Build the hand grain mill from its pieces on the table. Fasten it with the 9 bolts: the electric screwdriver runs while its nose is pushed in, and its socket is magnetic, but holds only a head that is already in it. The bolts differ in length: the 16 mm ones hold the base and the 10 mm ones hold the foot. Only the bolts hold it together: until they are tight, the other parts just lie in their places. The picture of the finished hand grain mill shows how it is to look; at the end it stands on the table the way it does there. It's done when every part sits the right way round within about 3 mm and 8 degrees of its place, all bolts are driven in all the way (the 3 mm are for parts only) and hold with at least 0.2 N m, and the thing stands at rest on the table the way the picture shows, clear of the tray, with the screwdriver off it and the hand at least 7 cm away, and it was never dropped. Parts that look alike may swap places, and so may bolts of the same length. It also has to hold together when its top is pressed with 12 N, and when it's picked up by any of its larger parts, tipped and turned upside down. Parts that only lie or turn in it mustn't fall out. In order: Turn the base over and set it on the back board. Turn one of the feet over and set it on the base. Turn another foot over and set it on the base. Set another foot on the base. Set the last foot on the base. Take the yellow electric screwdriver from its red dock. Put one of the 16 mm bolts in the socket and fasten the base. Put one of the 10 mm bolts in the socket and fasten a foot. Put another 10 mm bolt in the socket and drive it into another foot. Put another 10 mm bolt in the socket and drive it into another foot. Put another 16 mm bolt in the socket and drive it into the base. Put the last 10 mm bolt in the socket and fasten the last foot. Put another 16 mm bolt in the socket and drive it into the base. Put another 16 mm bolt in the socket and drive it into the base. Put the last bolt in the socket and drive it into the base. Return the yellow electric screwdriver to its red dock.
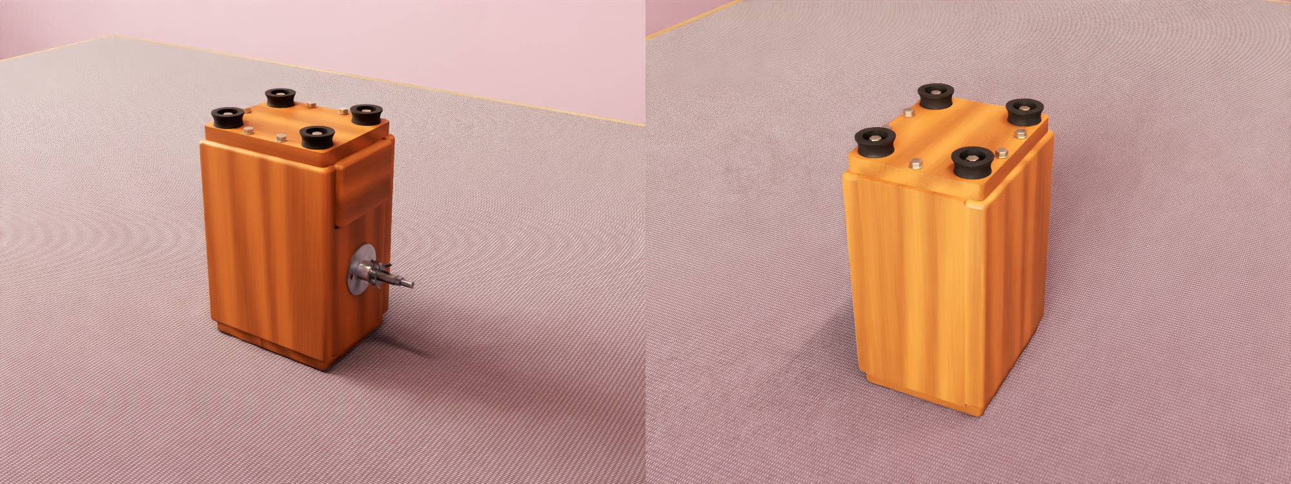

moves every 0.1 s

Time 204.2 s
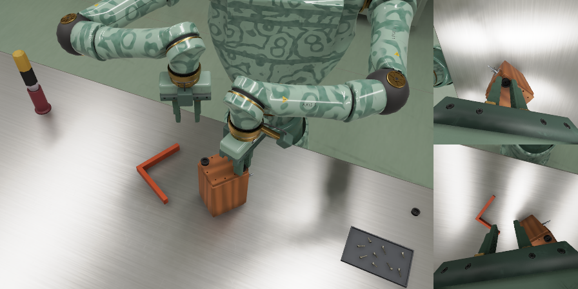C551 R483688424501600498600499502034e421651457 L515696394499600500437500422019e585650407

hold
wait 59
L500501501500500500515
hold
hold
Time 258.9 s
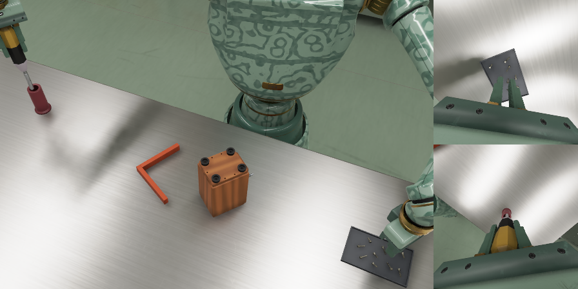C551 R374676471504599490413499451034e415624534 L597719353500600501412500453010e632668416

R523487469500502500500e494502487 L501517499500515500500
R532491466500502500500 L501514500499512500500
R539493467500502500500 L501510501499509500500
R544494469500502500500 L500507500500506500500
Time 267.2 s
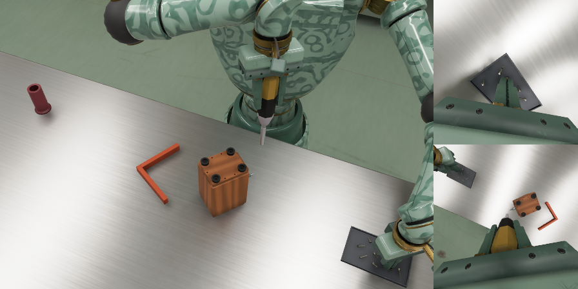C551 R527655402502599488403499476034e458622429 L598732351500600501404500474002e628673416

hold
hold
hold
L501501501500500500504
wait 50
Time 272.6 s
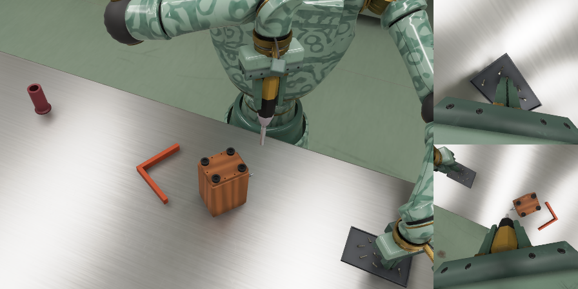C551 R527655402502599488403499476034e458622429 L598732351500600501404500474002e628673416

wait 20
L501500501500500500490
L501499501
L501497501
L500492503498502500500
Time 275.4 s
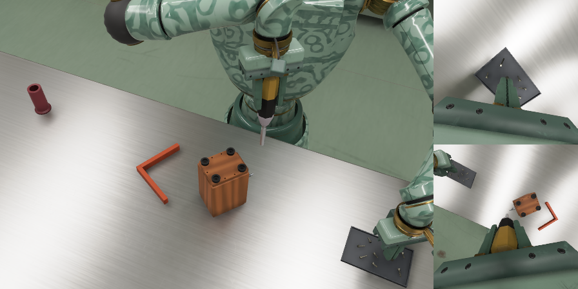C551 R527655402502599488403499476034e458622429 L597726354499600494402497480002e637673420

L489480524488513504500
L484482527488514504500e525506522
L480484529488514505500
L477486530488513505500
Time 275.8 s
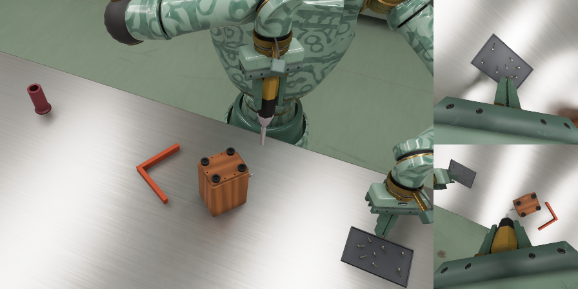C551 R527655402502599488403499476034e458622429 L591717365489596475401489502002e648674429

L474487531488513505500
L471489531488514505500
L469489531488514506500
L468490531488513506500
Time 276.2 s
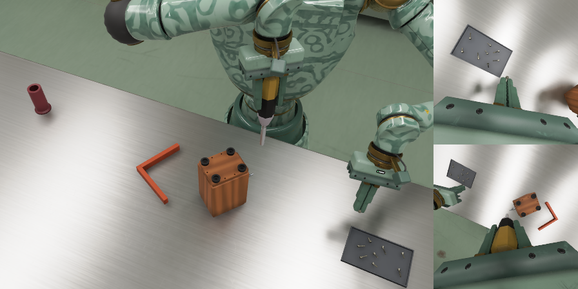C551 R527655402502599488403499476034e458622429 L580713378476589462404485524002e653677436

L467490531487513506500
L466491530487513507500
L466491529488513507500
L466491528488513507500
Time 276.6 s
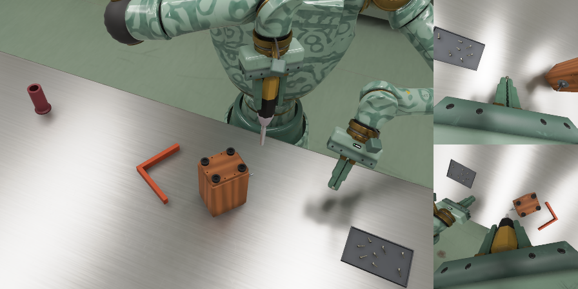C551 R527655402502599488403499476034e458622429 L566709390461579453412482544002e654682441

L466491526487512507500
L466491524487512508500e491520513
L467491523487512508500
L467491520487512508500
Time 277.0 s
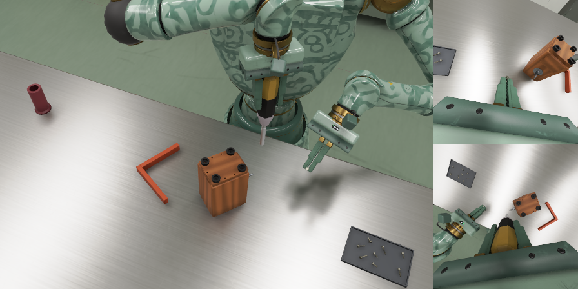C551 R527655402502599488403499476034e458622429 L553705400444565448423483562002e651689446

L468491518487511509500
L469490515487511509500
L471490512487511509500
L473490509487511509500
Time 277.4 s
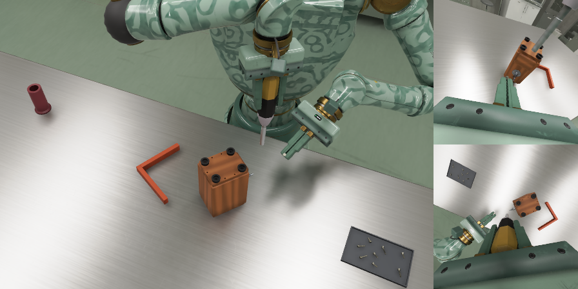C551 R527655402502599488403499476034e458622429 L540702406429547448436487576002e647694449

L475490506487510510500
L478490502487510510500
L480490499487510510500
L484490495488509509500
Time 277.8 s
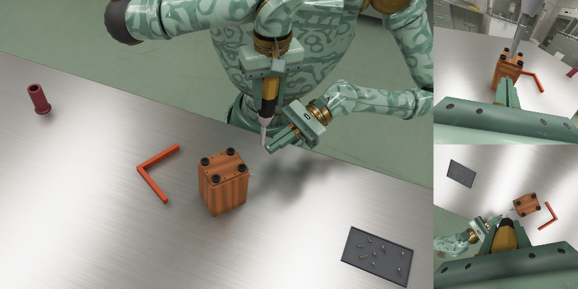C551 R527655402502599488403499476034e458622429 L530698407417527452449494586002e645696450

L487492494490507508500
L491494495492505506500
L495496496495503504500
L498497498
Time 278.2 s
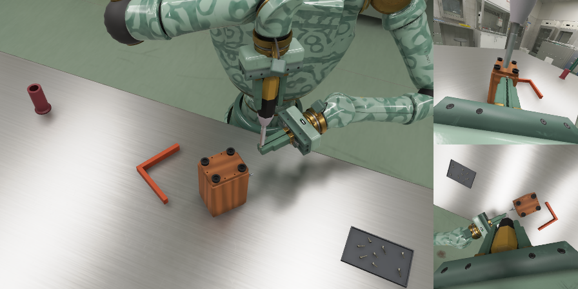C551 R527655402502599488403499476034e458622429 L526695405411514456456500590002e644696448

hold
L500500501500500500500
hold
L500500500
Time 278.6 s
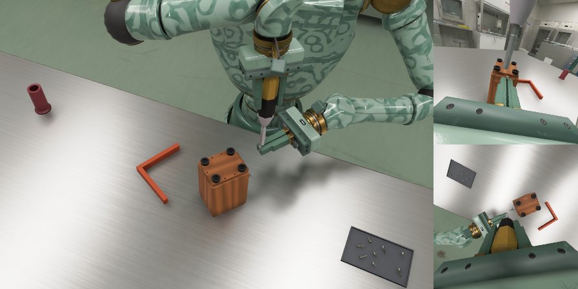C551 R527655402502599488403499476034e458622429 L525695405411513457456501590002e644696448

hold
hold
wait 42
R499500503
R498502505
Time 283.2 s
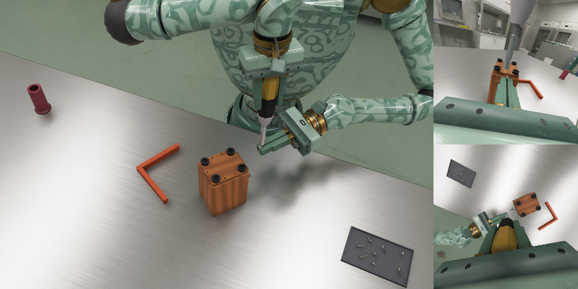C551 R527655403502599488403499476034e458622429 L525695405411513457456500590002e643696448

R498506505
R499508504
R500506503
R500504501 L500499501
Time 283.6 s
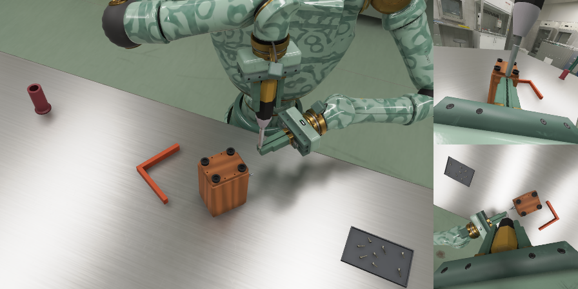C551 R526658404502599488403499476034e457624429 L525695405411514457456500590002e643696448

R500503501e500507499
R499504501
R500505501
R500506501 L500497501499500502500
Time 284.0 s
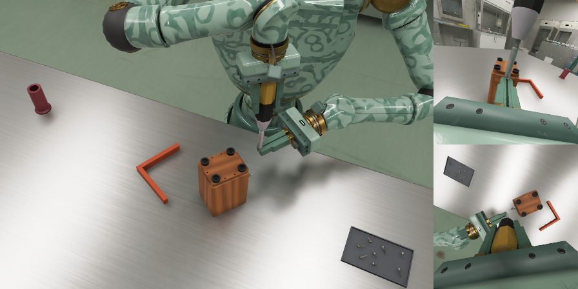C551 R526660404503599488403500476034e457626429 L525696405411514457456501590002e643696448

R500505501 L500496500498500503500
R500504501 L499496500497500505500
L498496500497500507500
L499496500496500508500
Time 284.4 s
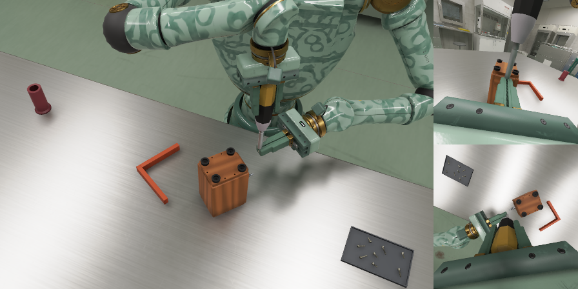C551 R526661404502599488403499476034e457627429 L525695405410509457456500590001e643698451

L499496500496500507500
L499497501497500505500
R500500500
R500498500
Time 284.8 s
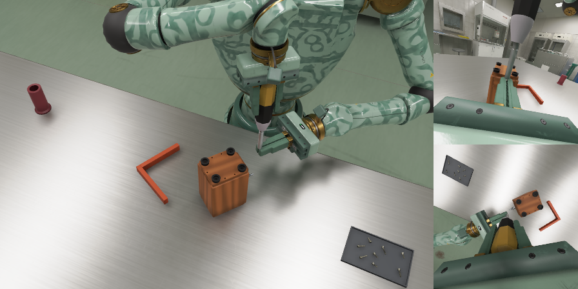C551 R526661404502599488403499476034e457627429 L525695405410501457457501590002e642701455

R501496500
R501497501
R501498501 L500499501
hold
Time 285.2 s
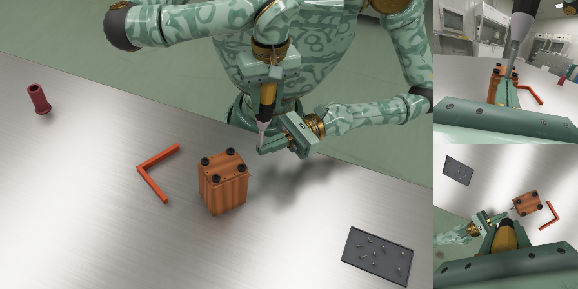C551 R526660404502599488403499476034e457626429 L525695405410501456456501590001e641701455

hold
hold
hold
hold
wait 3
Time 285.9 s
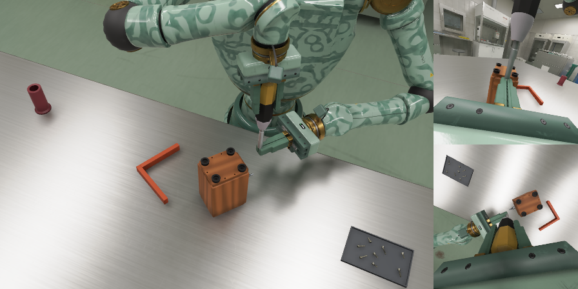C551 R526660404502599488403499476034e457626429 L525695405410501456456501590001e641701455

hold
hold
hold
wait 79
L500500501500500500514
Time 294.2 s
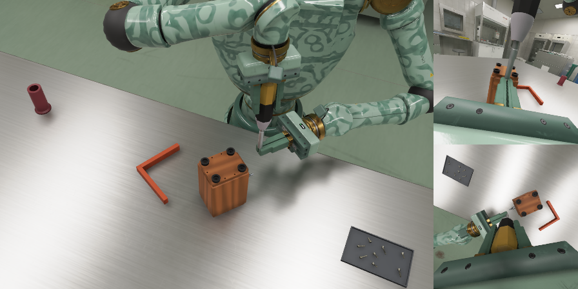C551 R526660404502599489403499476034e457626429 L525695405410501456456501590002e641701455

L500500501500500500509
hold
hold
hold
R499498501
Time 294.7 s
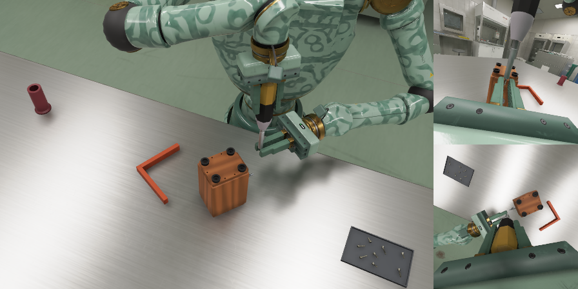C551 R526660404502599488403500476034e457626429 L525695405410501456456501590011e641701455

R499497501
R495493501
R490489500
R483488500 L500498500
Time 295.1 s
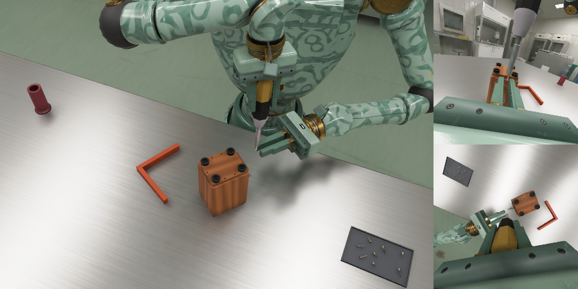C551 R523657404502599488403499476034e455625430 L525695405410501456456501590011e641701455

R477489499 L499497500500500499489
R473492499e480501509 L496494499501500497500
R472495497 L492491497503500495500
R473499496 L486490494504500493500e489493473
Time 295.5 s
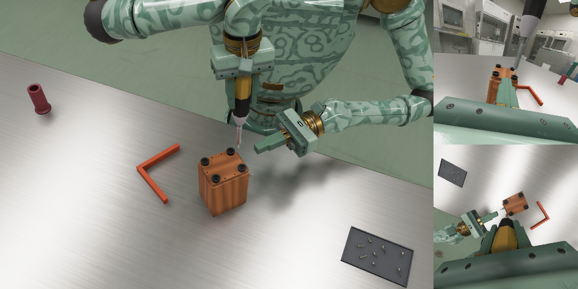C551 R512655403503599488403500476034e447625434 L523692403410506456456501590000e641699450

R474500494 L481491492504500492500
R479500495 L478495491505500491500
R486500497 L478500490505500490500
R494500499 L481504491504500491500
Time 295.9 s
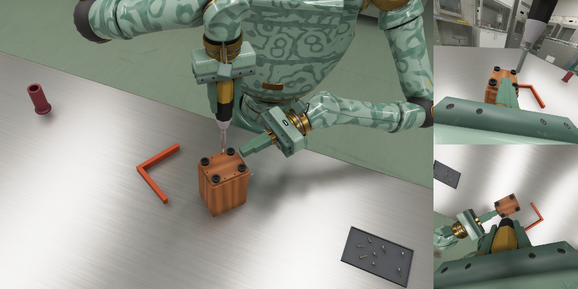C551 R504656401502599488403499476034e441626437 L513691399412520457456500590000e632696438

R498499500 L485506493503500493500
L490507496502499495500
L495507499
L499508500
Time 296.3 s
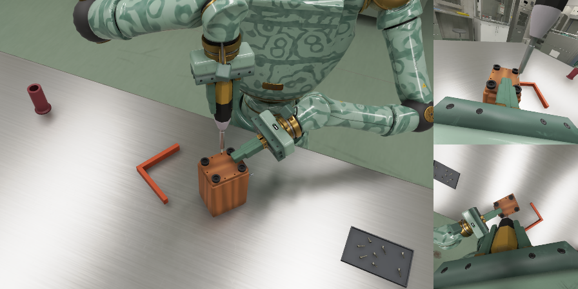C551 R504656401502599488403499476034e441627437 L510694398414526457456501590000e627695434

L501509501
L501511500
L501512500
L501513499
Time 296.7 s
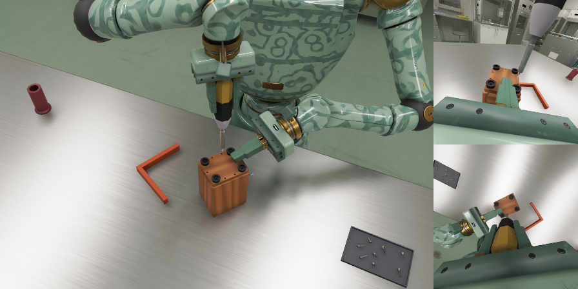C551 R504656401502599488403499476034e441627437 L510694398413523457456501590000e627696435

L501513499502500497500
hold
hold
hold
hold
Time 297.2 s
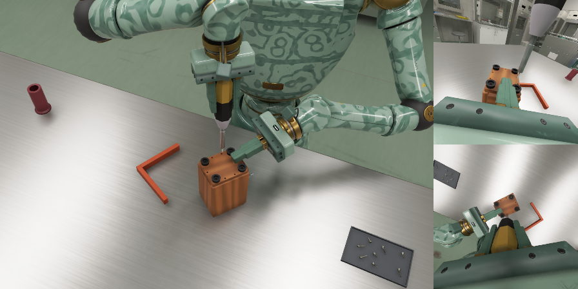C551 R504656401502599488403499476034e441627437 L510694398413523457456501590000e627696435

hold
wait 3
L501514499
L501516499
hold
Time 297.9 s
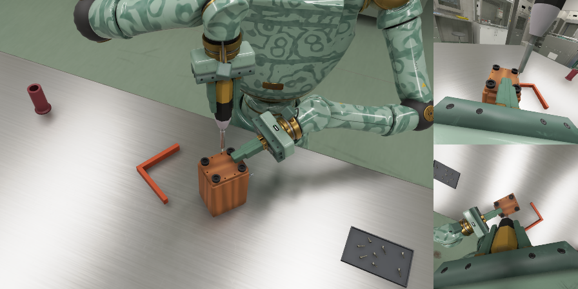C551 R504656401502599488403499476034e441627437 L510694398412522457456501590000e627696435

hold
hold
hold
hold
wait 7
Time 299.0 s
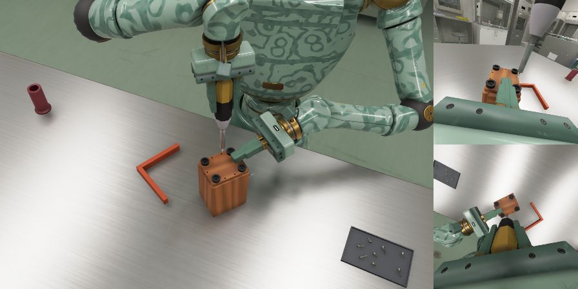C551 R504656401502599488403499476034e441627437 L510694398412522457456501590000e627696435

hold
hold
hold
hold
hold
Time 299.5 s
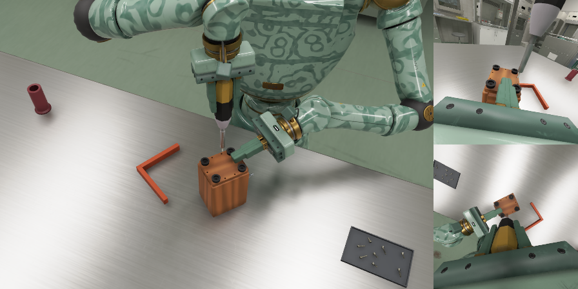C551 R504656401502599488403499476034e441627437 L510694398412522457456501590000e627696435

hold
hold
hold
hold
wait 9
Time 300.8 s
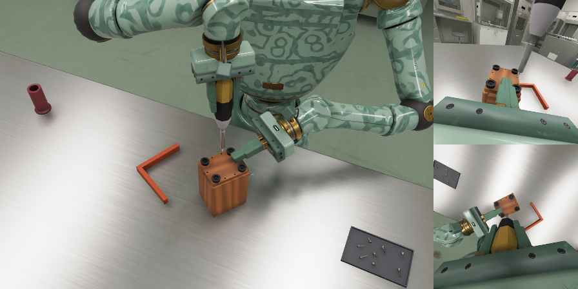C551 R504656401502599488403499476034e441627437 L510694398412522457456501590000e627696435

hold
hold
hold
hold
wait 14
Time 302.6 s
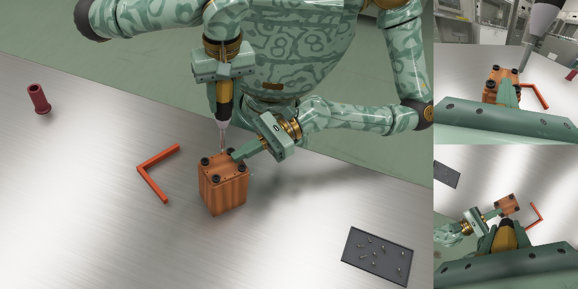C551 R504656401502599488403499476034e441627437 L510694398412522457456501590000e627696435

hold
hold
hold
hold
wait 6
